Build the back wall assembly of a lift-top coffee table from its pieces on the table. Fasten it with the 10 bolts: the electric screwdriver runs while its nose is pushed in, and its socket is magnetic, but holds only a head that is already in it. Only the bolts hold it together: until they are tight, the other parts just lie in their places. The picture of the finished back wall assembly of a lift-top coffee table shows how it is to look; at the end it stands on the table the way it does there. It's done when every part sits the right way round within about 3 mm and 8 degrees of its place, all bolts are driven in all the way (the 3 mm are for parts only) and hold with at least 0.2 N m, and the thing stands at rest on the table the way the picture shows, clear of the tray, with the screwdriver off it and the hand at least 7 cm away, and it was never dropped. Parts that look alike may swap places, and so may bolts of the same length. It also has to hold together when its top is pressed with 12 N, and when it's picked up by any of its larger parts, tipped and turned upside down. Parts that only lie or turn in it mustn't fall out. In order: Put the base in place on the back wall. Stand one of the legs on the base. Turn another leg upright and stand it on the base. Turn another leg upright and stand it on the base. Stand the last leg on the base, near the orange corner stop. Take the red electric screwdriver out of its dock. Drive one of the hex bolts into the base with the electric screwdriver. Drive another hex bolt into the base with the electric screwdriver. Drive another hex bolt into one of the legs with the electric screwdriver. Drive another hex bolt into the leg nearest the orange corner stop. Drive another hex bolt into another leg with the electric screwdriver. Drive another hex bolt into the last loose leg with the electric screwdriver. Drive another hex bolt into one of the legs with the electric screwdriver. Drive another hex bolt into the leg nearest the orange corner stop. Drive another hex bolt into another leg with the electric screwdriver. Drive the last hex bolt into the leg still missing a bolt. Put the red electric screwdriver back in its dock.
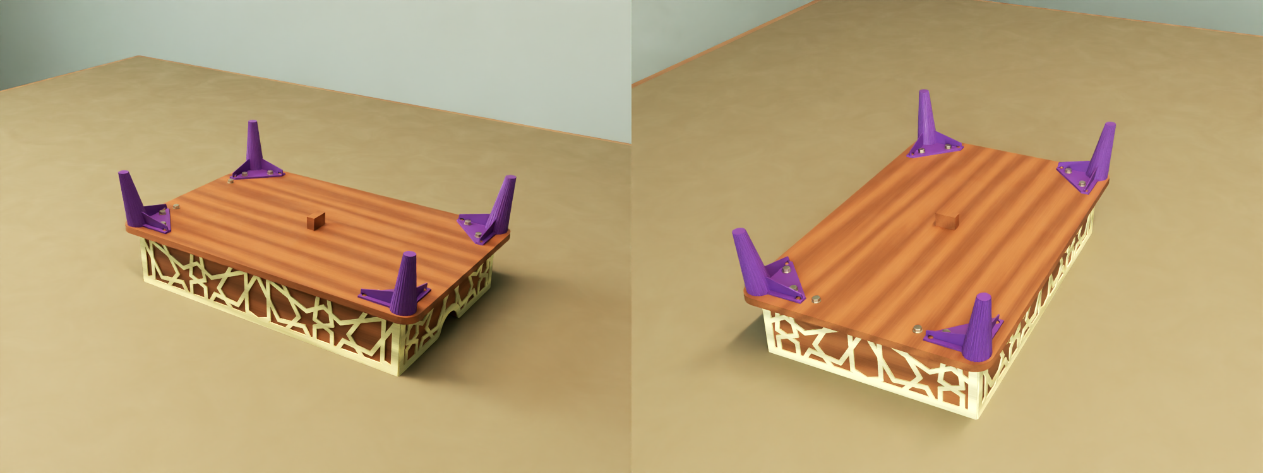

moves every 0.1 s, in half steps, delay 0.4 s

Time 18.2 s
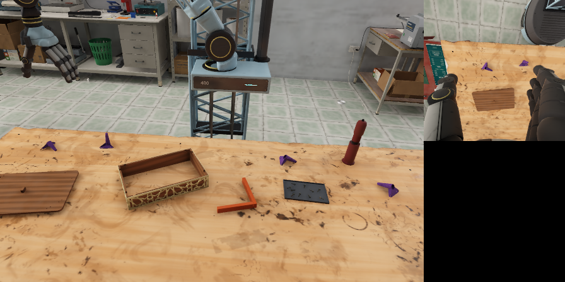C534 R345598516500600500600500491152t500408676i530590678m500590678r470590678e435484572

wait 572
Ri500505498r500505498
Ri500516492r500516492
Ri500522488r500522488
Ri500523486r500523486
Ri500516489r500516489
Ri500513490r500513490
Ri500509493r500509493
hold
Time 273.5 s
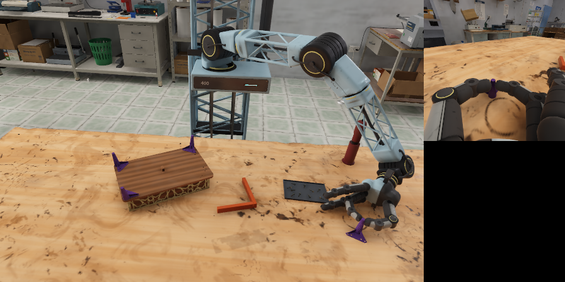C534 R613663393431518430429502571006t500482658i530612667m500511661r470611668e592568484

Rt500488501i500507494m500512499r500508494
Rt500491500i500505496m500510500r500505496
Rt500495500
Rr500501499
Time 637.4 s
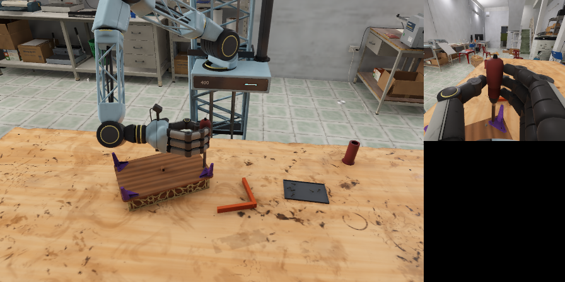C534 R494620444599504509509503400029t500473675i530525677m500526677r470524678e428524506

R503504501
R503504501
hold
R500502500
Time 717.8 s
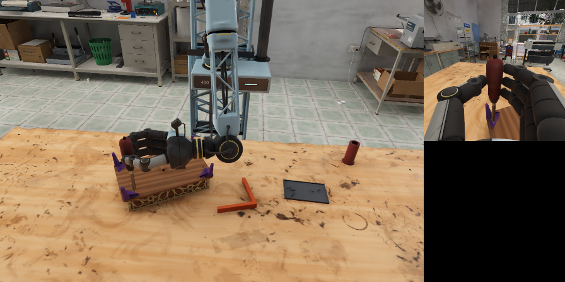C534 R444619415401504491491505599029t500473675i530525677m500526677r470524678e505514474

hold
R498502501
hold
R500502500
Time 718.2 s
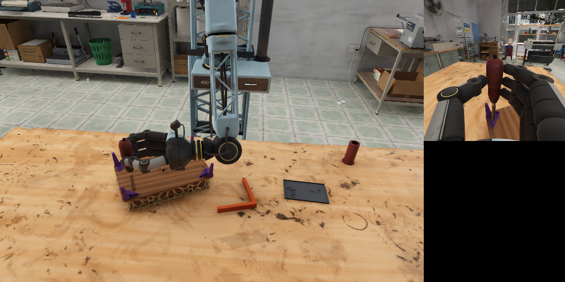C534 R443621415400504491491505599029t500473675i530525677m500526677r470524678e505515473

R503502501
R501504502
R500504500
hold
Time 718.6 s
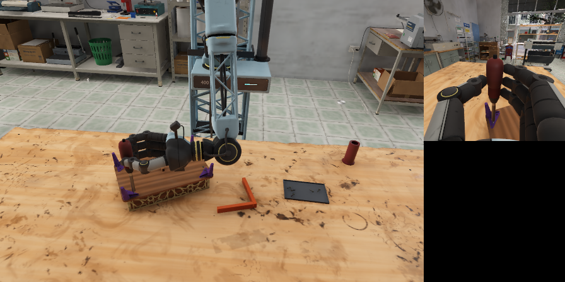C534 R443621415400504491491505599029t500473675i530525677m500526677r470524678e505515473

R500502500
R501504502
R500504500
R500504500
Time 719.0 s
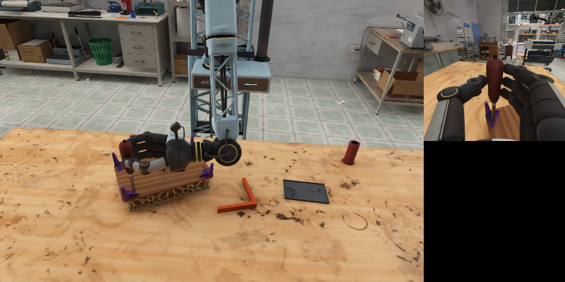C534 R443622416400504491491505599029t500473675i530525677m500526677r470524678e505516473

R500504500
R500506500
hold
R500500500
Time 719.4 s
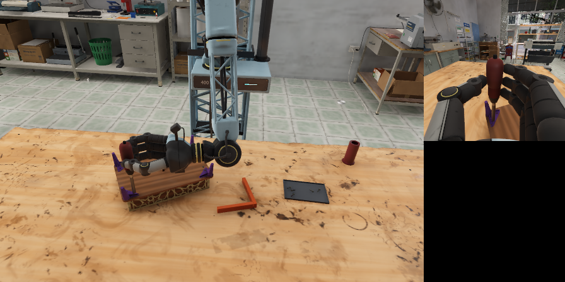C534 R443623415400504491491505599029t500473675i530525677m500526677r470524678e505517472

hold
hold
hold
hold
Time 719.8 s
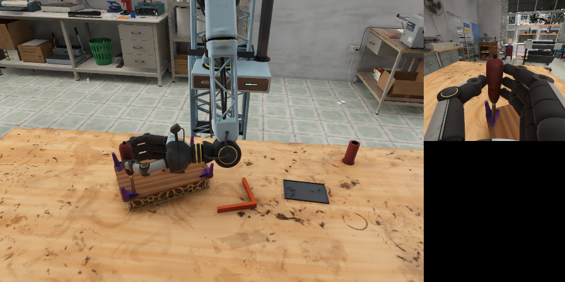C534 R443623415400503491491505599029t500473675i530525677m500526677r470524678e505517472

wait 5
R500500500
hold
R498498501
hold
R498500501
hold
R500502500
R500504500
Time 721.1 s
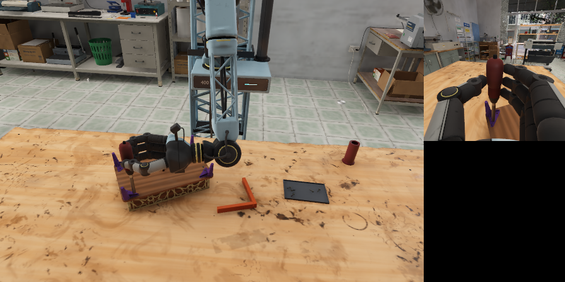C534 R443623415401504491491505599029t500473675i530525677m500526677r470524678e505517472

hold
R500506500
R502504499
R502504499
R501504502
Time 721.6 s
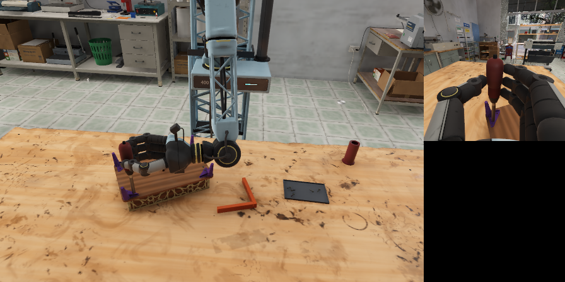C534 R443623415400503491491505599029t500473675i530525677m500526677r470524678e505517472

Rr500489496
hold
R500504500
R498506501
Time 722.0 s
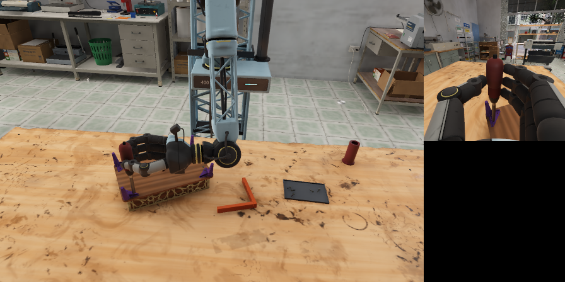C534 R443624415400503491491505599029t500473675i530525677m500526677r470524678e505517472

hold
hold
R499504498r500490497
R501504497
hold
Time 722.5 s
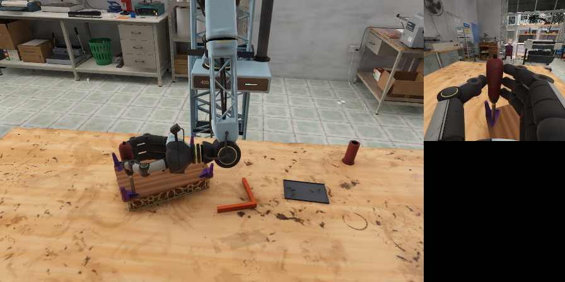C534 R443624416400503491491505599029t500473675i530525677m500526677r470523677e505517472

R502506499
hold
R501506502
hold
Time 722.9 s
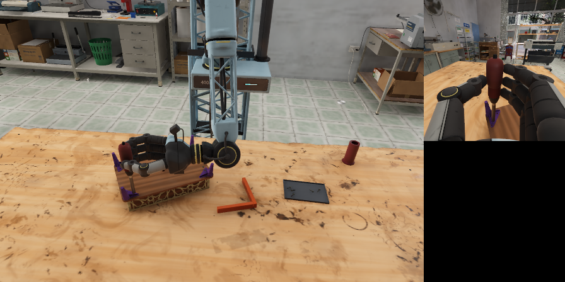C534 R443624415400503491491505599029t500473675i530525677m500526677r470524677e505517472

hold
hold
hold
R500506500
